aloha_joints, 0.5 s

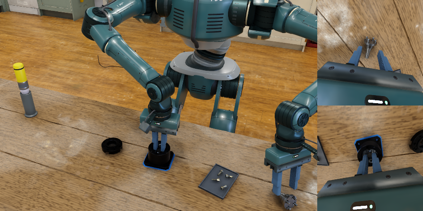R joints 90 7 -113 78 -84 69 -116, 468 2 55, -2 -1 -100, 11 -99 1, 13. L joints 87 60 -109 95 -108 67 86, 493 373 55, 16 15 -97, 70 -72 0, 46. Torso joints 369. Base. Camera 1140 263 676, -78 -31 -55, -37 93 1
[1.513, 1.048, -1.899, 1.656, -1.881, 1.164, 1.492, 0.42, 1.566, 0.129, -1.968, 1.368, -1.473, 1.200, -2.030, 0.12, 0.369, 0.000, 0.000, 0.000]

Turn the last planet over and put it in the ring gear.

[1.513, 1.048, -1.899, 1.656, -1.881, 1.164, 1.492, 0.42, 1.555, 0.123, -1.965, 1.345, -1.458, 1.208, -2.046, 0.07, 0.369, 0.000, 0.000, 0.000]
